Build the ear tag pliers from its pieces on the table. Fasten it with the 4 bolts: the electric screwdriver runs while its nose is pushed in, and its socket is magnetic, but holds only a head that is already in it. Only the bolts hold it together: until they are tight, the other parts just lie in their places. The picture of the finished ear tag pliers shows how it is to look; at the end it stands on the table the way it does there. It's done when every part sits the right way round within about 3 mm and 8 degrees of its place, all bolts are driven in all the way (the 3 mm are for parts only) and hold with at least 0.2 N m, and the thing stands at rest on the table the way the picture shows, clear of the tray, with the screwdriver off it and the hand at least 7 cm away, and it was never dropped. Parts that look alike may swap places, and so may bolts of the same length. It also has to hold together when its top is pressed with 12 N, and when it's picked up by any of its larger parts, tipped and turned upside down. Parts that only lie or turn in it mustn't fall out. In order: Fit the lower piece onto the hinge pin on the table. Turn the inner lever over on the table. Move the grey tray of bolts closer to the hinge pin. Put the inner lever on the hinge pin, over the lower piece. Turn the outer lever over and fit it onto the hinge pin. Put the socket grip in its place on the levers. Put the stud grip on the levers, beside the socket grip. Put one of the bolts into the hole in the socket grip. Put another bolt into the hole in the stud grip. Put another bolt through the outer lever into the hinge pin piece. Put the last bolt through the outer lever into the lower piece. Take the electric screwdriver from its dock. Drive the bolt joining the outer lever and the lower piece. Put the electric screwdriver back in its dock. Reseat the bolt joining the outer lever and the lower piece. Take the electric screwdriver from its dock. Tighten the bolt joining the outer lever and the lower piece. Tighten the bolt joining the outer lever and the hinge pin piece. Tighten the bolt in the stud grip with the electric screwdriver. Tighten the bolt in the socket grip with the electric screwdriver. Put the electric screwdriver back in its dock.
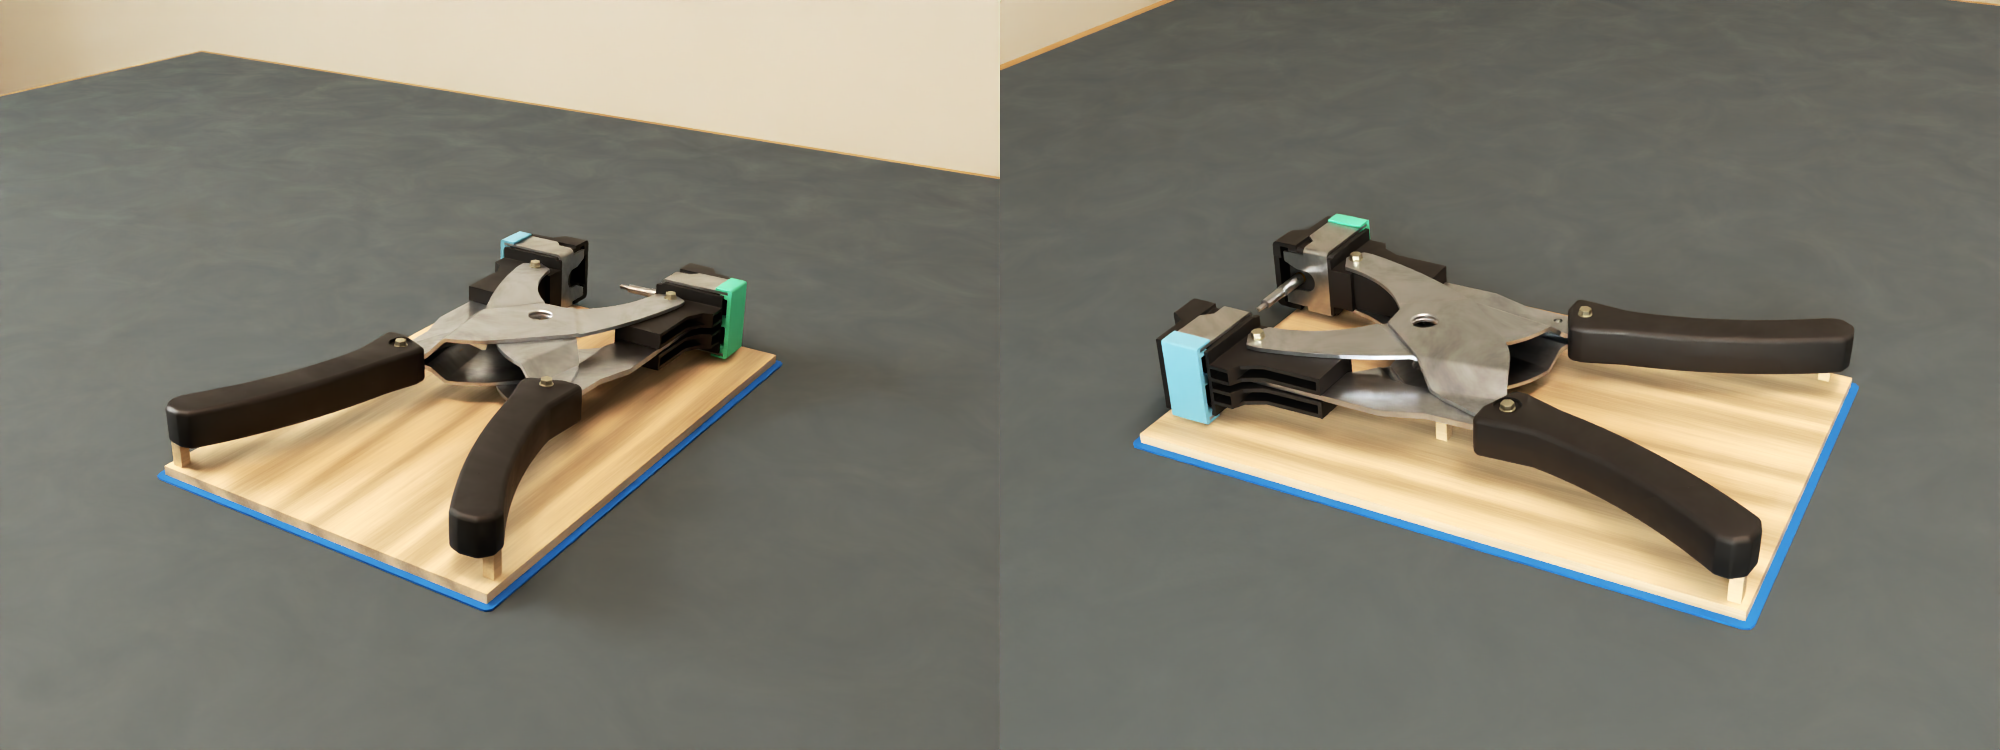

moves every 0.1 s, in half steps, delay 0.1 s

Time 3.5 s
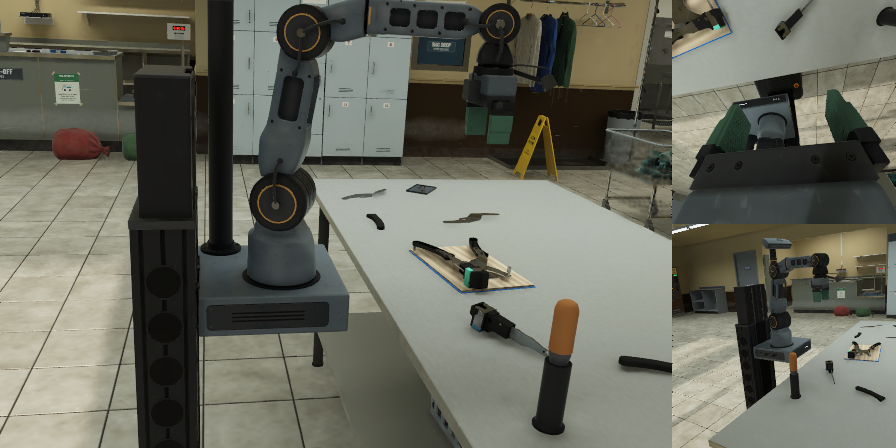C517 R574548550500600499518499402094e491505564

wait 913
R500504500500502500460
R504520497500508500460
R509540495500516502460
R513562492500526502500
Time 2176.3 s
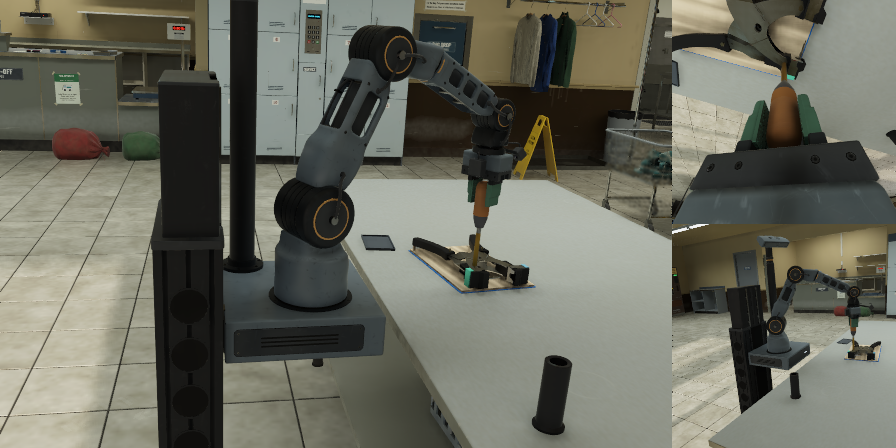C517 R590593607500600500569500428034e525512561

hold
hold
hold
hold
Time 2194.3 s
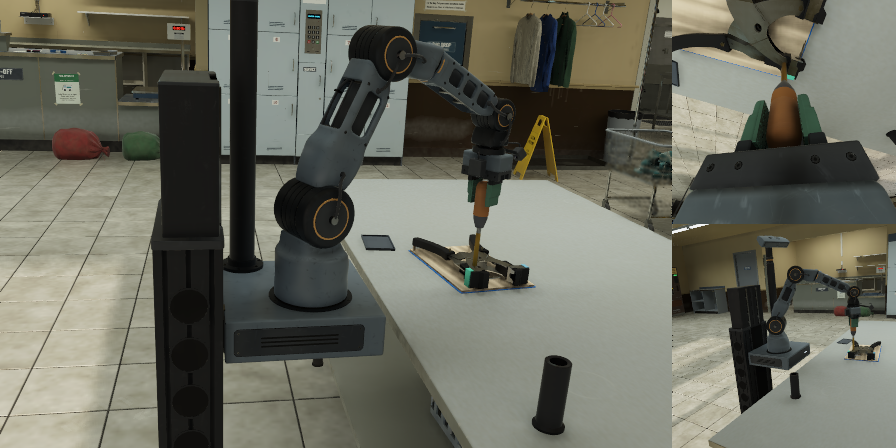C517 R590593607500600500569500428034e525512561

hold
hold
hold
hold
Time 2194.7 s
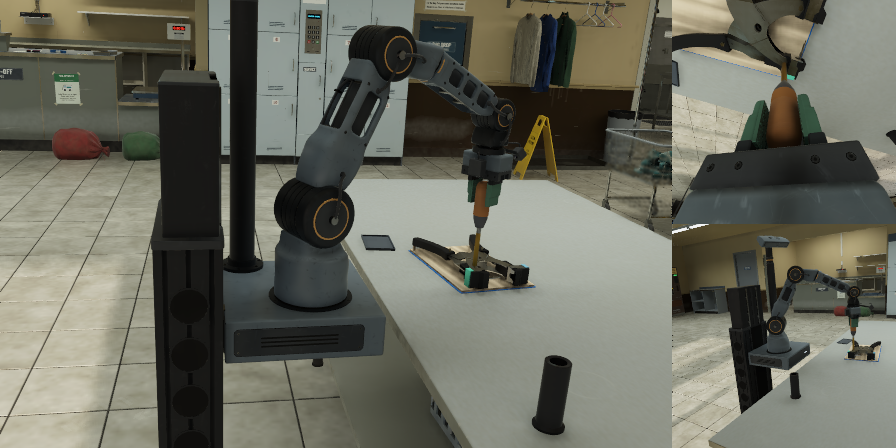C517 R590593607500600500569500428034e525512561

hold
hold
hold
hold
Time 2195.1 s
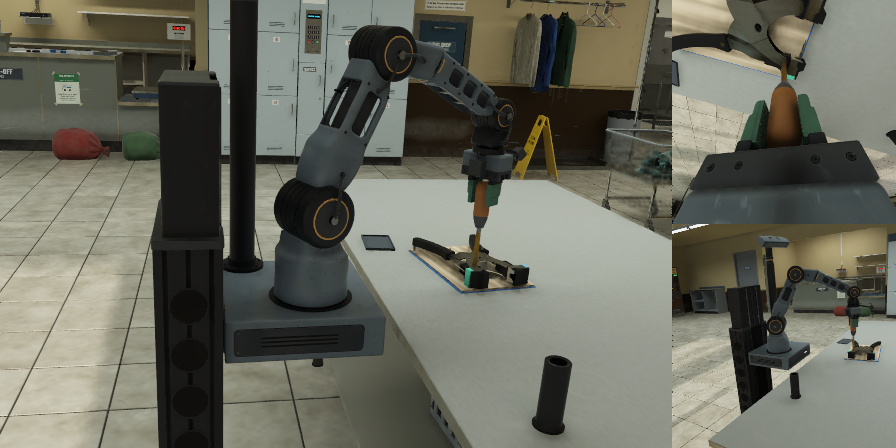C517 R590593607500600500569500428034e525512561

hold
hold
hold
hold
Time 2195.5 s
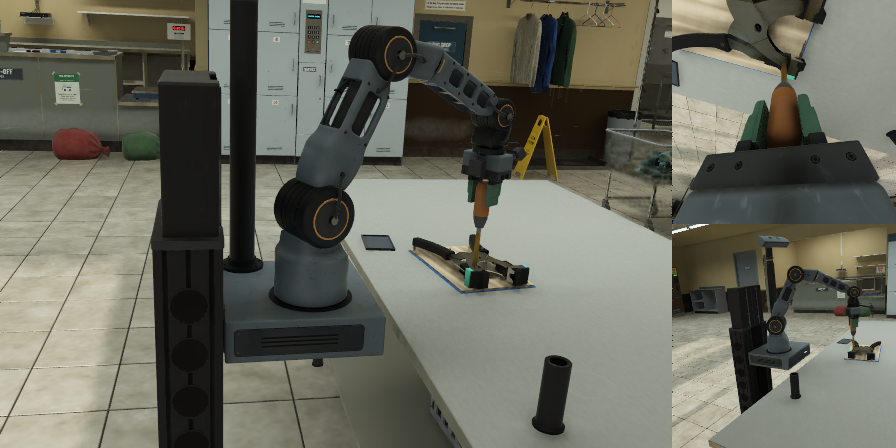C517 R590593607500600500569500428034e525512561

hold
hold
hold
hold
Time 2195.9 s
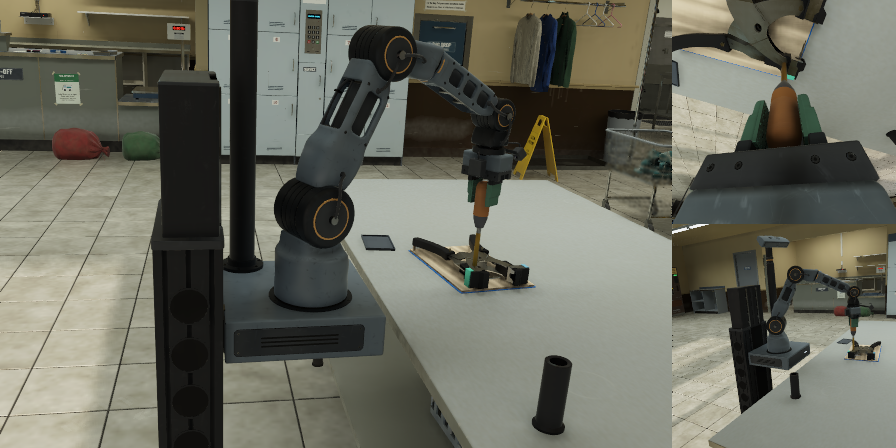C517 R590593607500600500569500428034e525512561

hold
hold
hold
hold
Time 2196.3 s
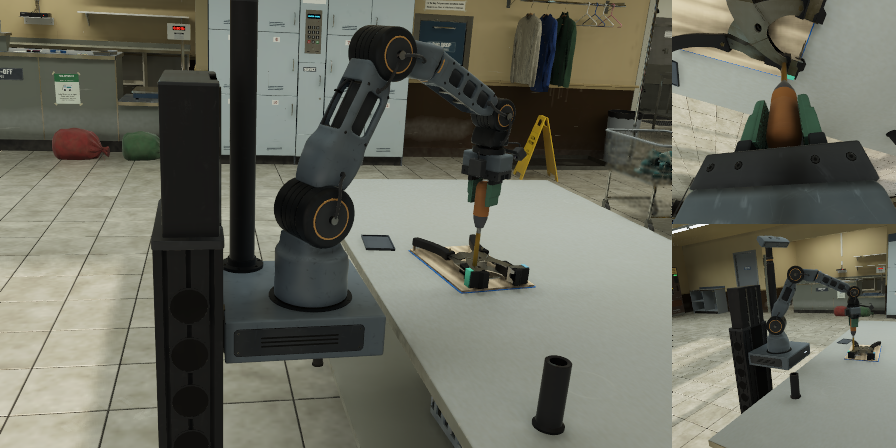C517 R590593607500600500569500428034e525512561

hold
hold
hold
hold
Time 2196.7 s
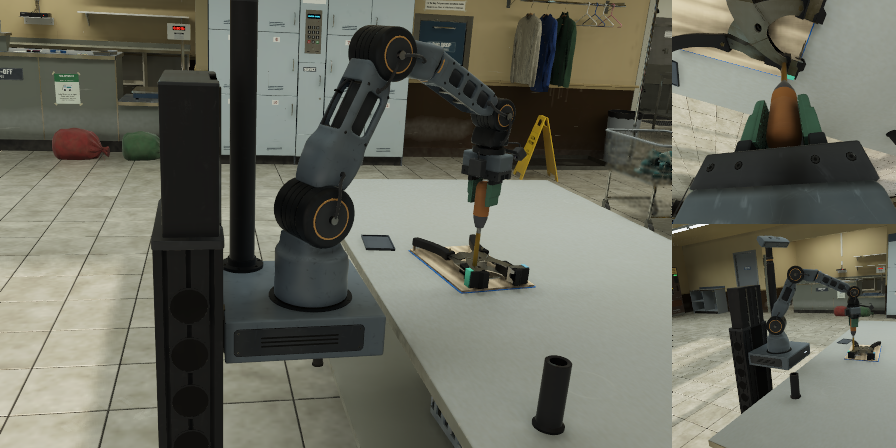C517 R590593607500600500569500428034e525512561

hold
hold
hold
hold
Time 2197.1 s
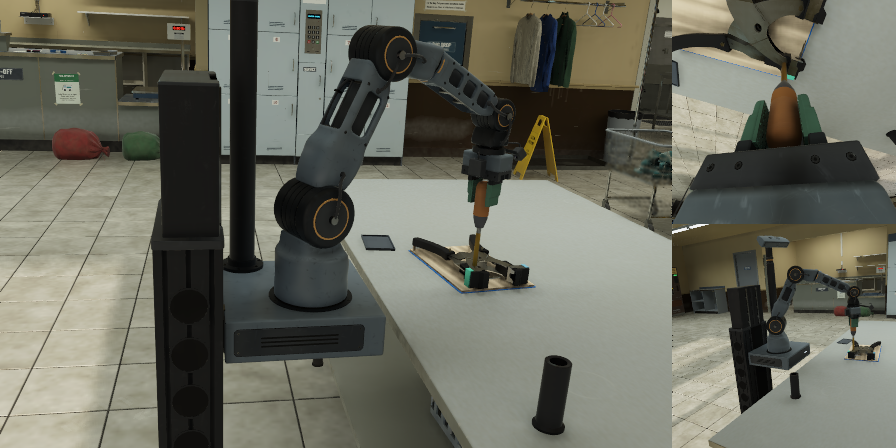C517 R590593607500600500569500428034e525512561

hold
hold
hold
hold
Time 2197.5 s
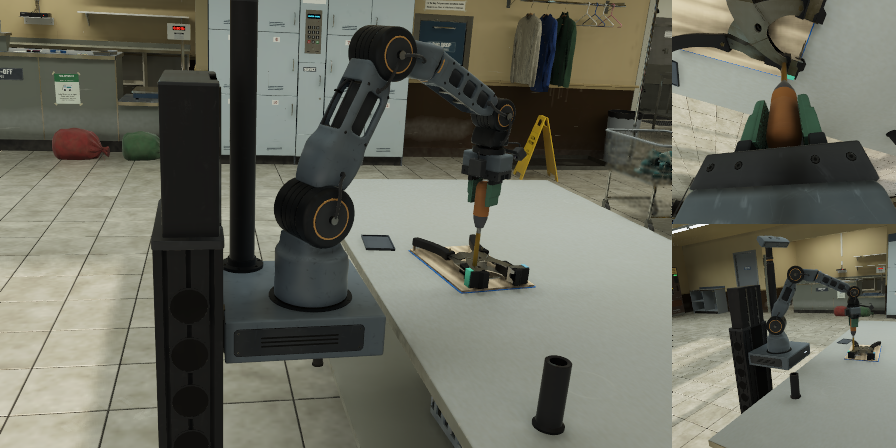C517 R590593607500600500569500428034e525512561

hold
hold
hold
hold
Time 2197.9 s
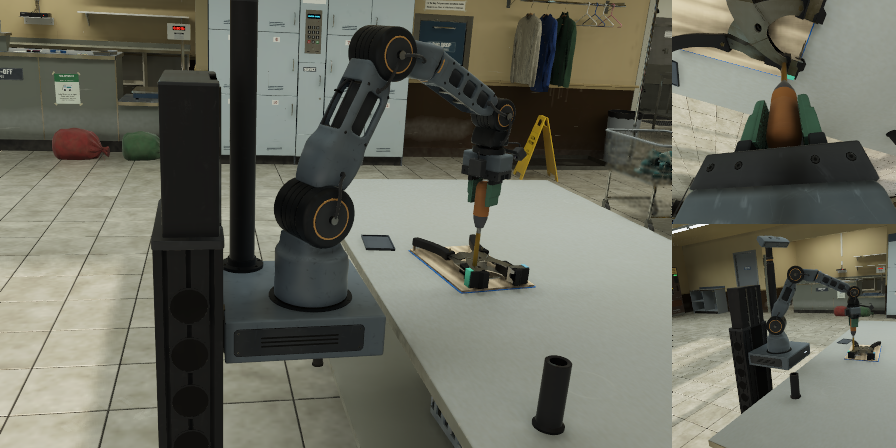C517 R590593607500600500569500428034e525512561

hold
hold
hold
hold
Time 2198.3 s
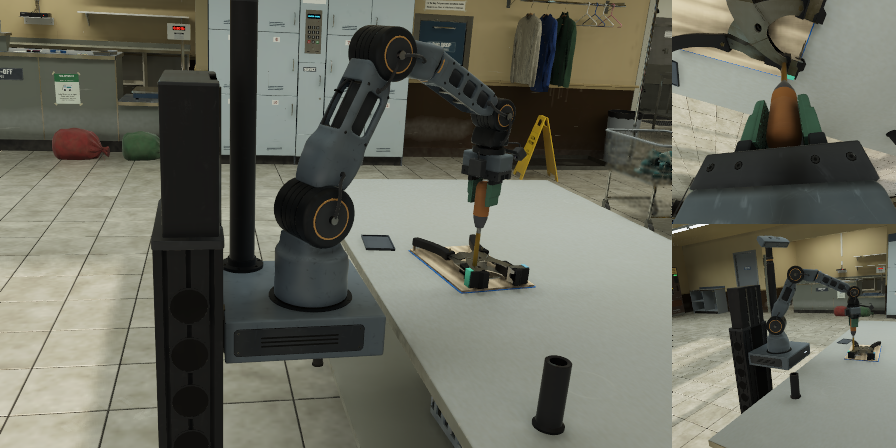C517 R590593607500600500569500428034e525512561

hold
hold
hold
hold
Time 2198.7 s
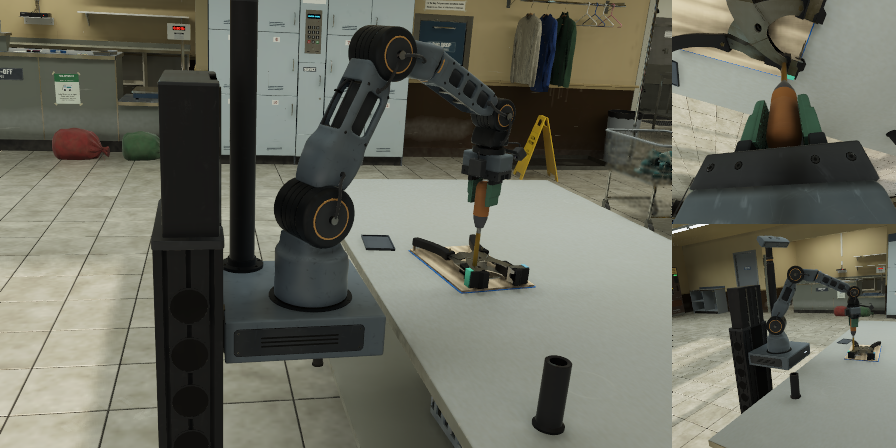C517 R590593607500600500569500428034e525512561

hold
hold
hold
hold
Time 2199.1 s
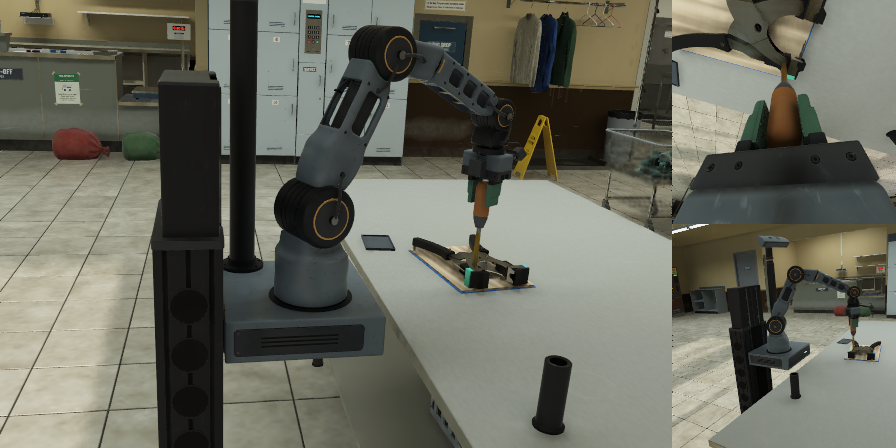C517 R590593607500600500569500428034e525512561

hold
hold
hold
hold
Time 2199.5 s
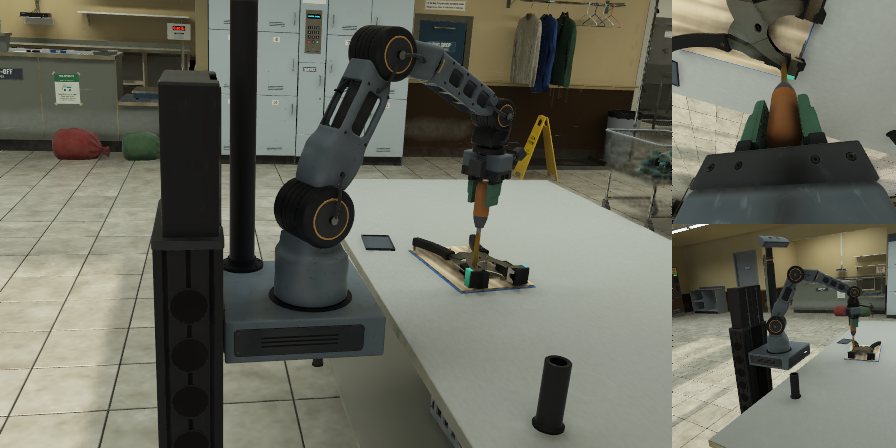C517 R590593607500600500569500428034e525512561

hold
hold
hold
hold
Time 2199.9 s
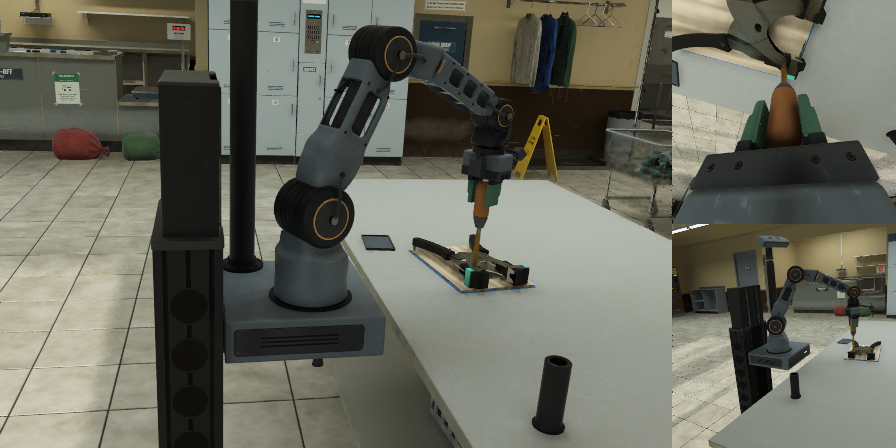C517 R590593607500600500569500428034e525512561

hold
hold
hold
hold
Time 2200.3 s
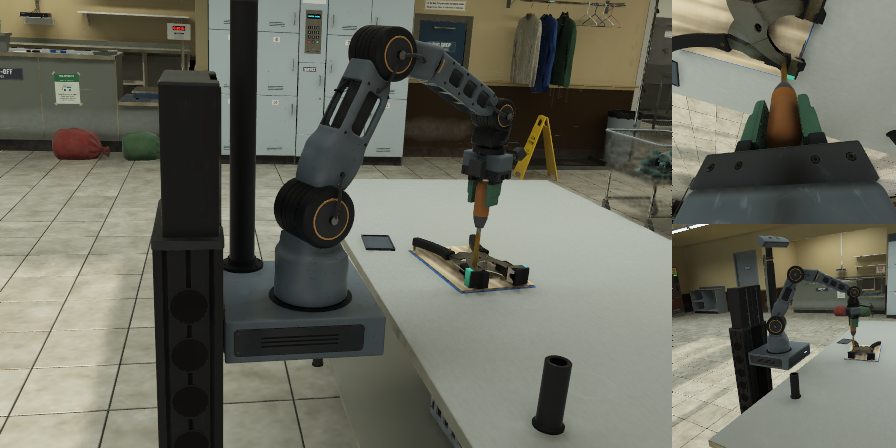C517 R590593607500600500569500428034e525512561

hold
hold
hold
hold
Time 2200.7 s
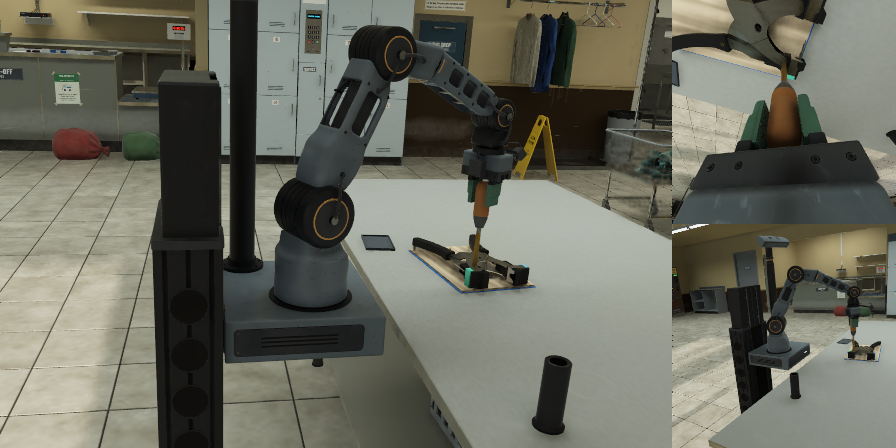C517 R590593607500600500569500428034e525512561

hold
hold
hold
hold
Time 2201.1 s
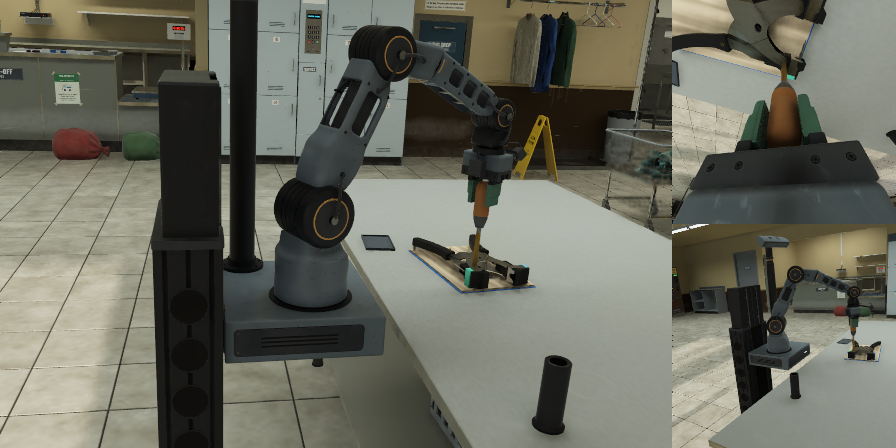C517 R590593607500600500569500428034e525512561

hold
hold
hold
hold
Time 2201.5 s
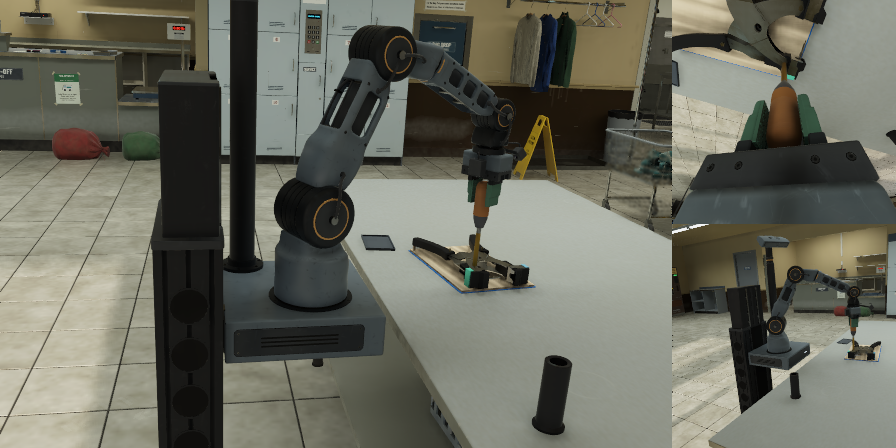C517 R590593607500600500569500428034e525512561

hold
hold
hold
hold
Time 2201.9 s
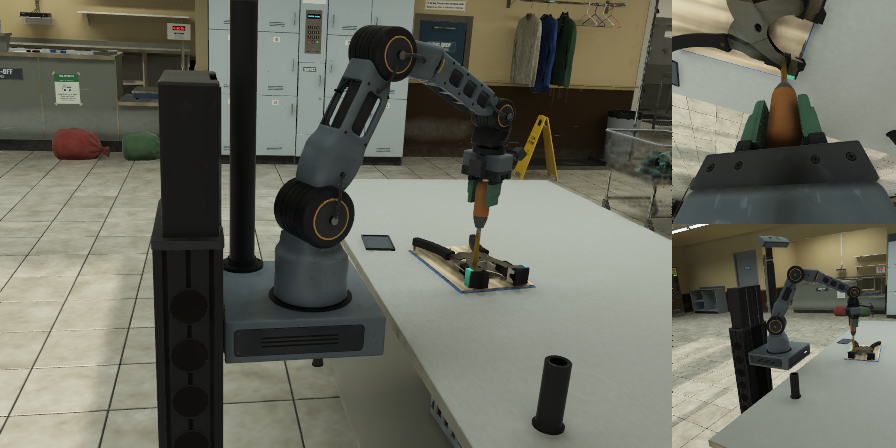C517 R590593607500600500569500428034e525512561

hold
hold
hold
hold
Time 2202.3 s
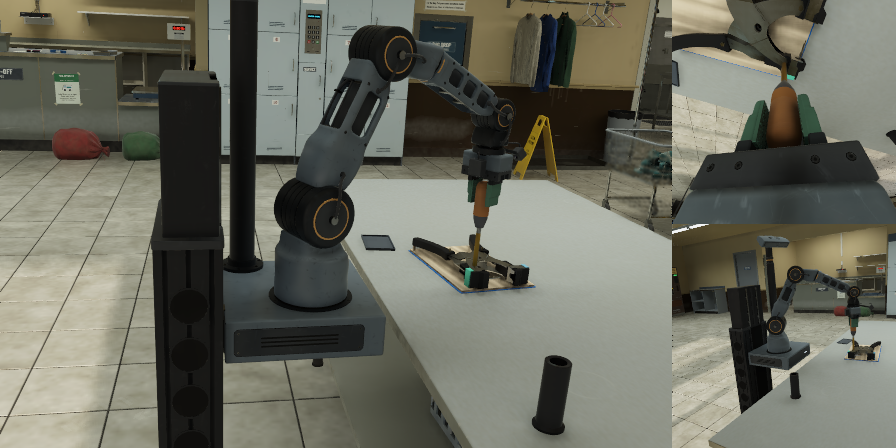C517 R590593607500600500569500428034e525512561

hold
hold
hold
hold
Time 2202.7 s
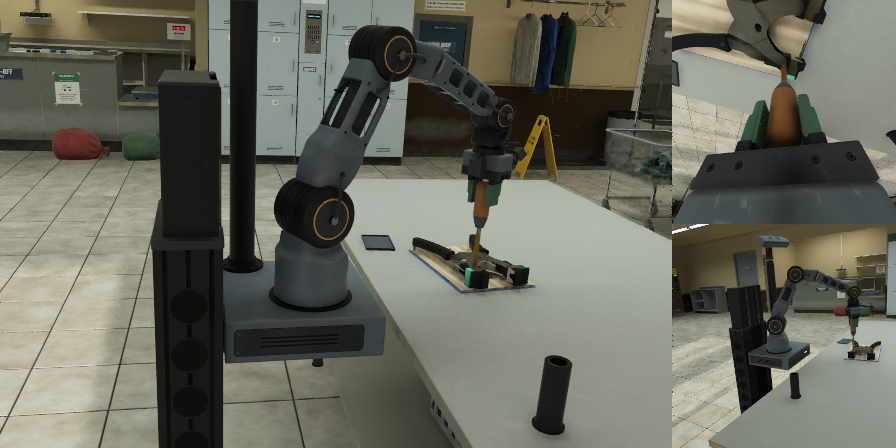C517 R590593607500600500569500428034e525512561

hold
hold
hold
hold
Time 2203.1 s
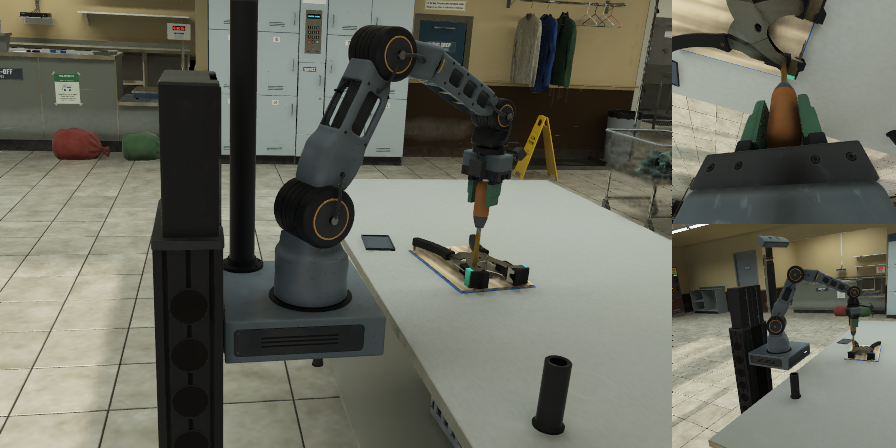C517 R590593607500600500569500428034e525512561

hold
hold
hold
hold
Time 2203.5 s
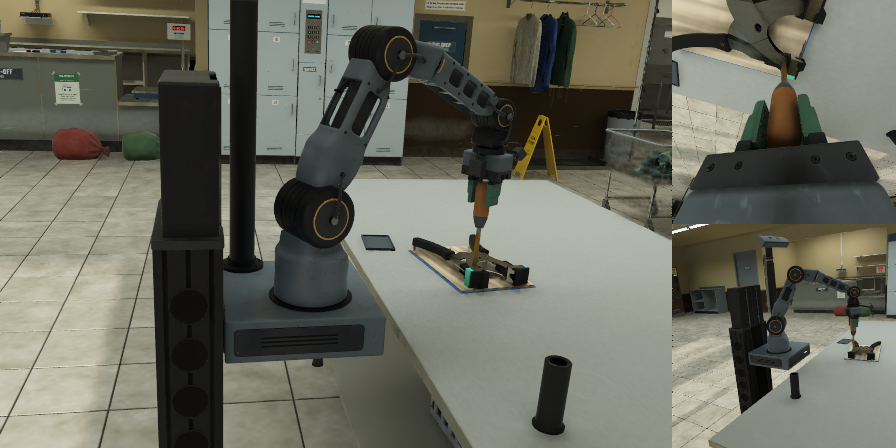C517 R590593607500600500569500428034e525512561

hold
hold
hold
hold
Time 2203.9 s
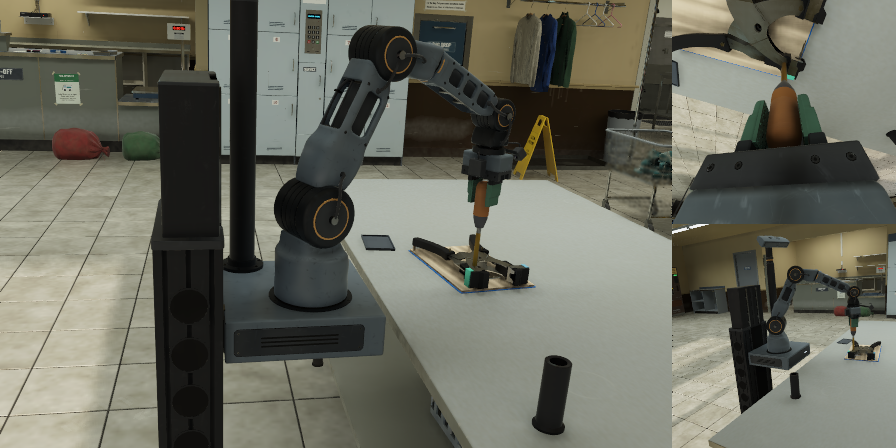C517 R590593607500600500569500428034e525512561

hold
hold
hold
hold
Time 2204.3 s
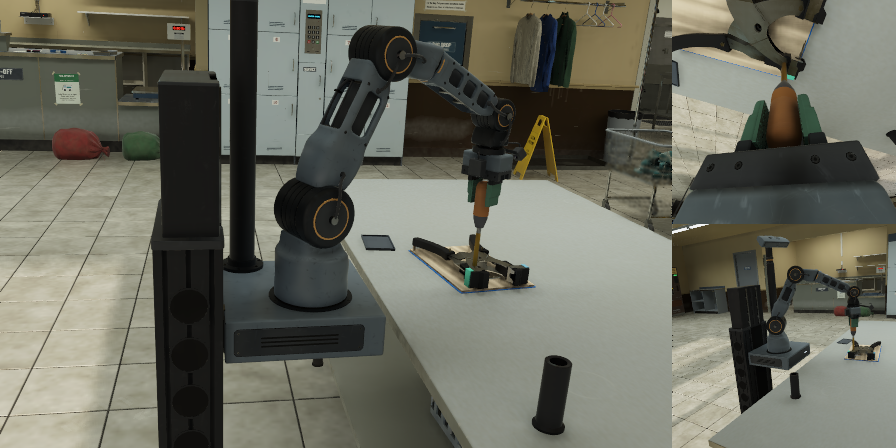C517 R590593607500600500569500428034e525512561

hold
hold
hold
hold
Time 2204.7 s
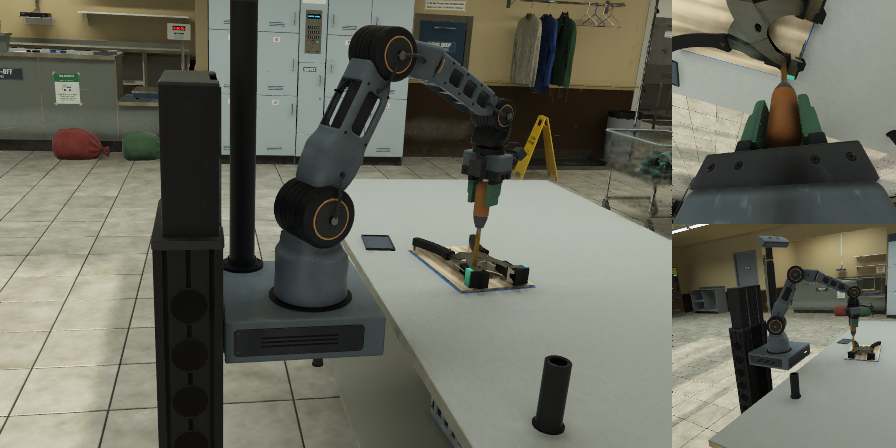C517 R590593607500600500569500428034e525512561

hold
hold
hold
hold
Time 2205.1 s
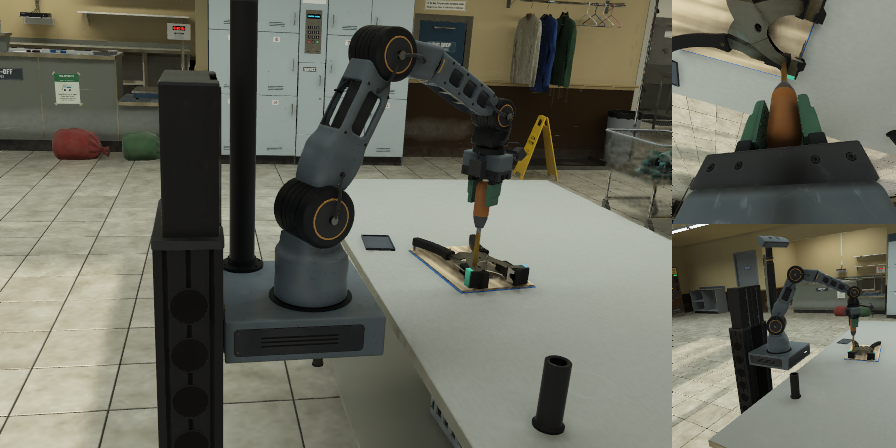C517 R590593607500600500569500428034e525512561

hold
hold
hold
hold
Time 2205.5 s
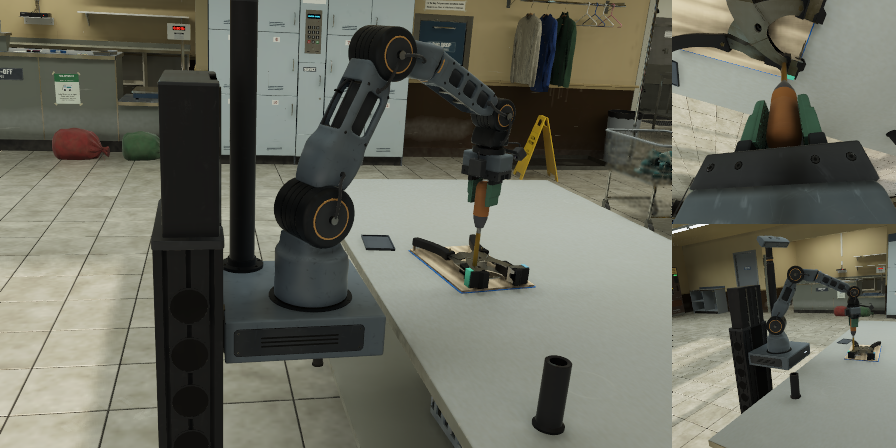C517 R590593607500600500569500428034e525512561

hold
hold
hold
hold
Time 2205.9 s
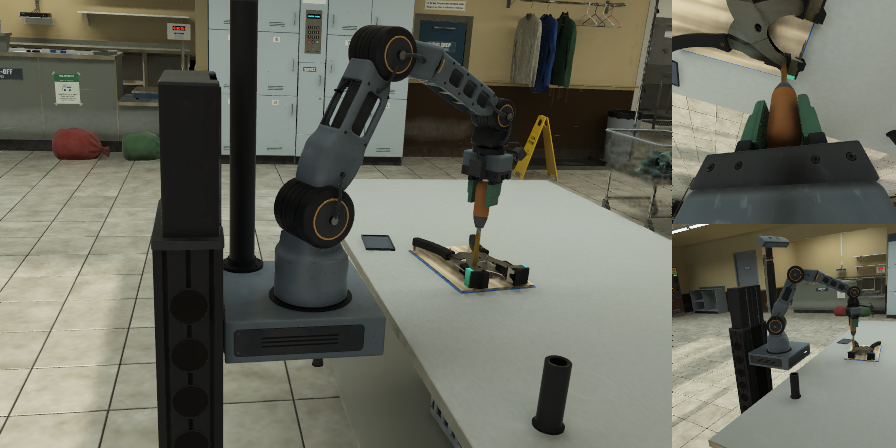C517 R590593607500600500569500428034e525512561

hold
hold
hold
hold
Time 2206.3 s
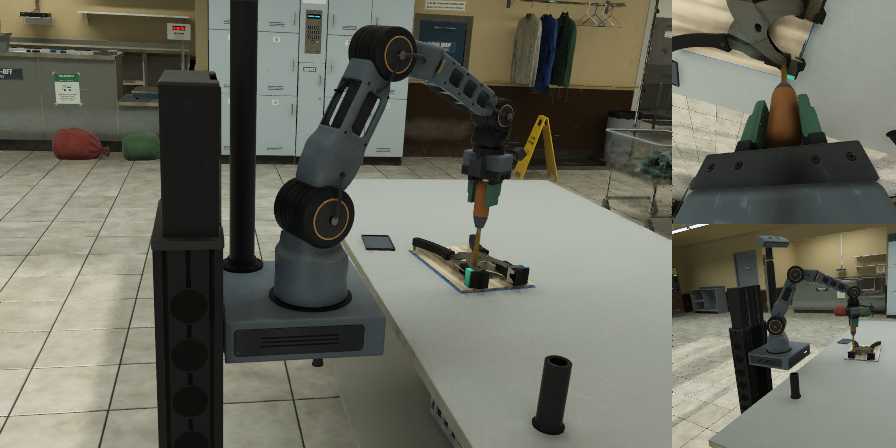C517 R590593607500600500569500428034e525512561

hold
hold
hold
hold
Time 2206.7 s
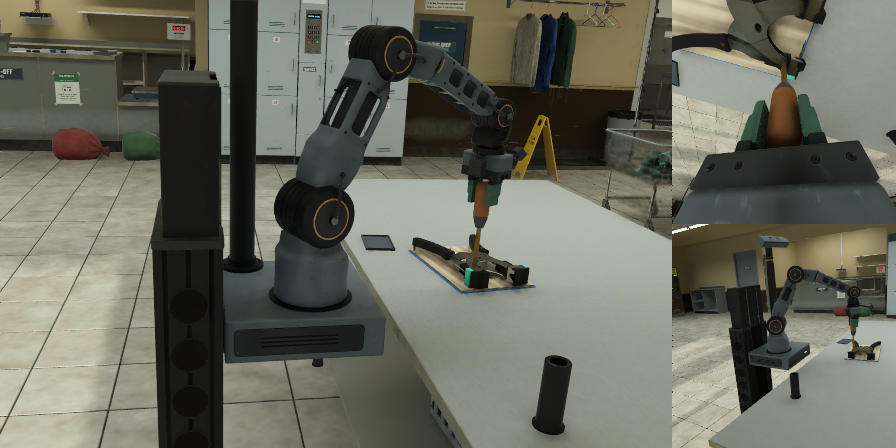C517 R590593607500600500569500428034e525512561

hold
hold
hold
hold
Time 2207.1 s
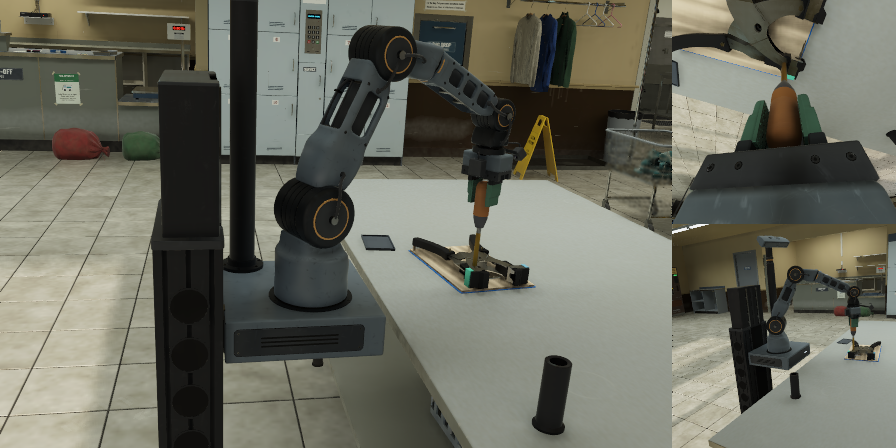C517 R590593607500600500569500428034e525512561

hold
hold
hold
hold
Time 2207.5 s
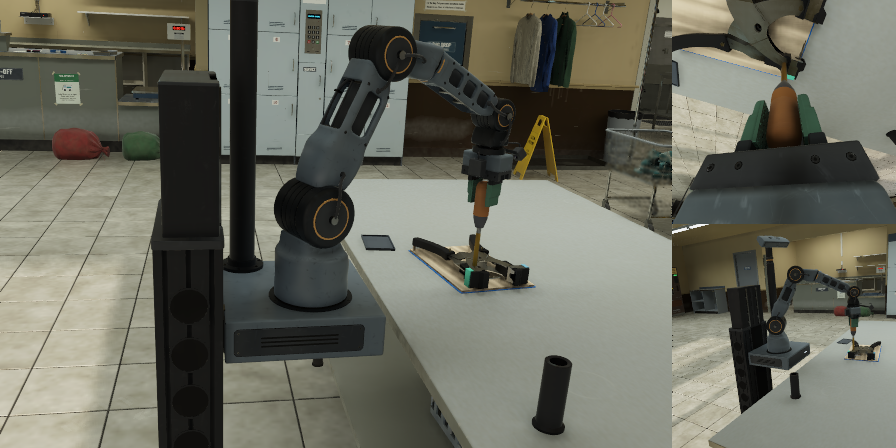C517 R590593607500600500569500428034e525512561

hold
hold
hold
hold
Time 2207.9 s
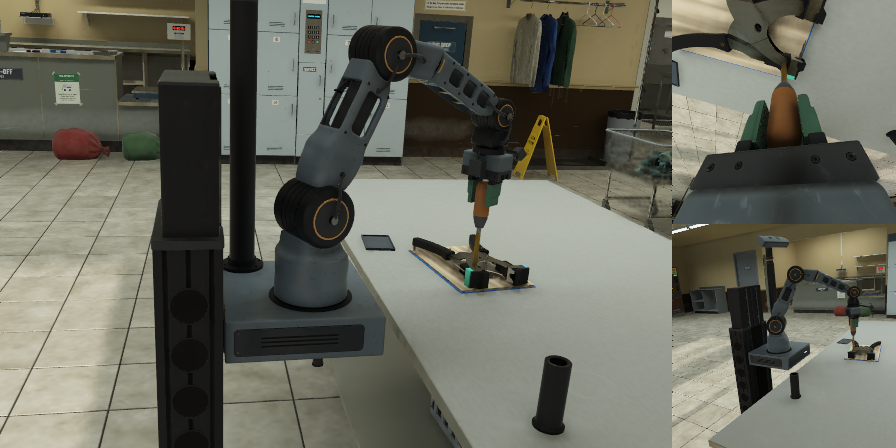C517 R590593607500600500569500428034e525512561

hold
hold
hold
hold
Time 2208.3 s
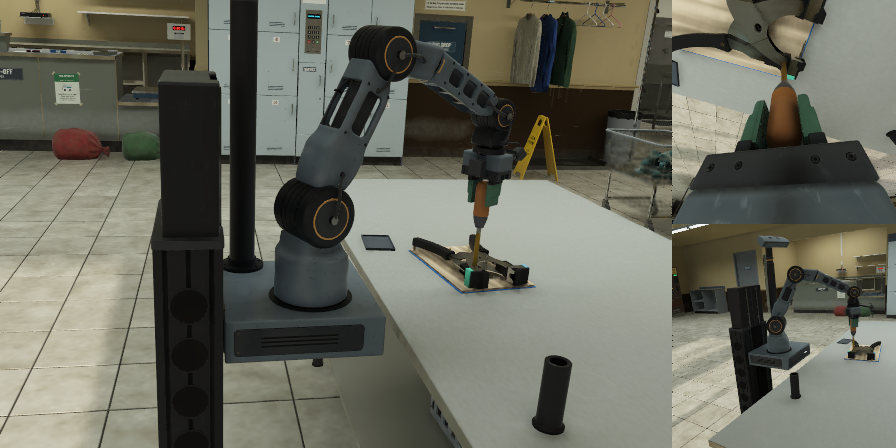C517 R590593607500600500569500428034e525512561

hold
hold
hold
hold
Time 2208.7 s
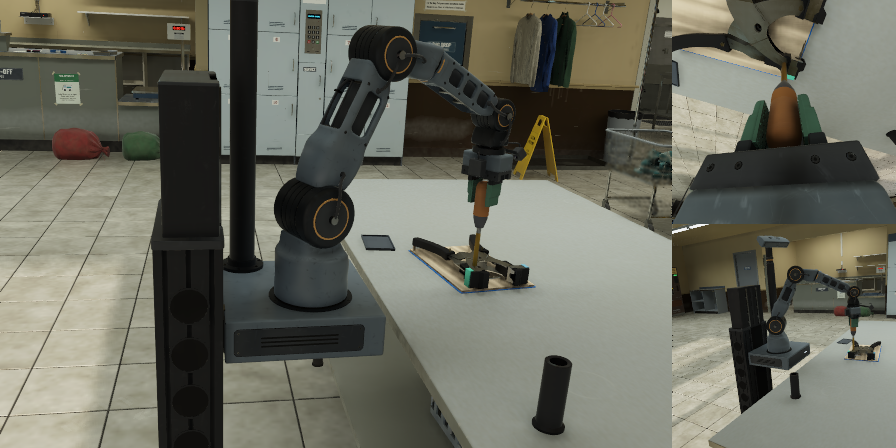C517 R590593607500600500569500428034e525512561

hold
hold
hold
hold
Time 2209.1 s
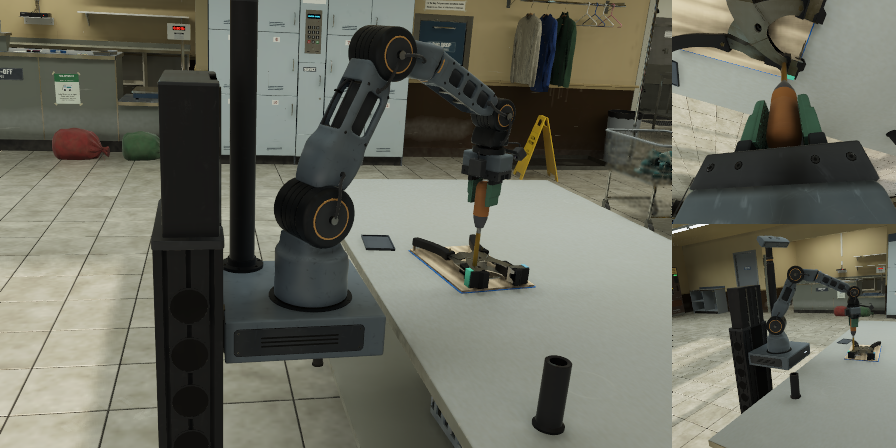C517 R590593607500600500569500428034e525512561

hold
hold
hold
hold
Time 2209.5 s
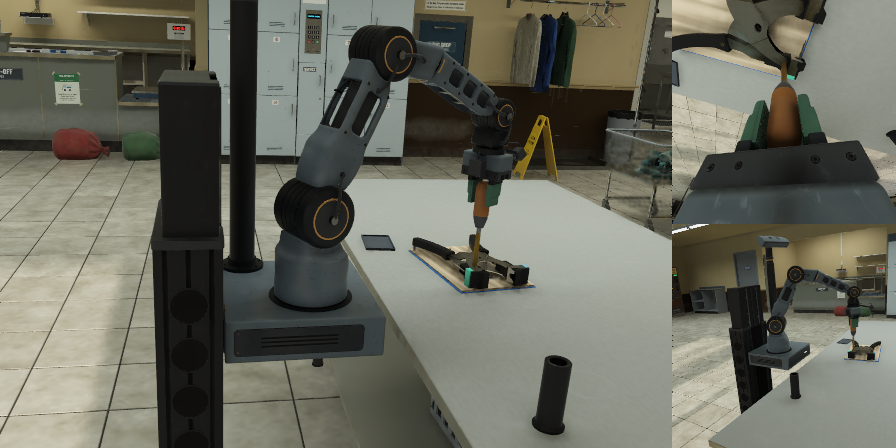C517 R590593607500600500569500428034e525512561

hold
hold
hold
hold
